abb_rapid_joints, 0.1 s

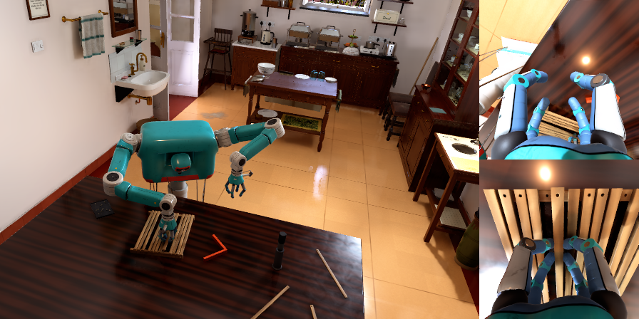R joints 76 33 -74 83 75 -84 -139, 511 -112 803, 7 -3 -100, -91 -42 -5, 20, tips 0 -17 123, 16 0 122, 0 16 122, -17 0 122. L joints 113 78 -109 132 -77 67 123, 350 269 931, 0 0 -100, 57 82 0, 50, tips 0 32 124, 32 0 123, 0 -32 123, -32 0 123. Torso joints 382. Base. Camera 1917 -233 2069, -83 27 -49, 26 96 8
T_ROB_R: MoveAbsJ [76.2,32.9,-73.8,83.5,75.4,-84.1,-138.9], vmax, fine, tool0;
T_ROB_R: g_MoveTo 19.9;
T_ROB_R: Set_thumb [0.0,-17.3,122.5];
T_ROB_R: Set_index [15.7,0.0,121.8];
T_ROB_R: Set_middle [0.0,16.0,121.7];
T_ROB_R: Set_ring [-16.6,0.0,122.1];
T_ROB_L: MoveAbsJ [113.0,78.4,-108.9,131.7,-76.9,67.1,123.2], vmax, fine, tool0;
T_ROB_L: g_MoveTo 50.1;
T_ROB_L: Set_thumb [0.0,31.7,123.7];
T_ROB_L: Set_index [31.6,0.0,123.2];
T_ROB_L: Set_middle [0.0,-31.8,123.1];
T_ROB_L: Set_ring [-31.6,0.0,123.5];
Set_torso [382.3];
Set_base [0.0,0.0,0.0];

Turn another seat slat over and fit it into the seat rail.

T_ROB_R: g_MoveTo 4.6;
T_ROB_R: Set_thumb [0.0,-15.0,122.0];
T_ROB_R: Set_index [11.9,1.0,120.0];
T_ROB_R: Set_middle [-2.0,12.6,120.8];
T_ROB_R: Set_ring [-12.6,1.0,121.1];
T_ROB_L: g_MoveTo 50.7;
T_ROB_L: Set_thumb [0.0,31.8,123.7];
T_ROB_L: Set_index [31.7,0.0,123.1];
T_ROB_L: Set_middle [0.0,-31.9,123.1];
T_ROB_L: Set_ring [-31.7,0.0,123.4];
Set_base [-0.2,0.0,0.0];
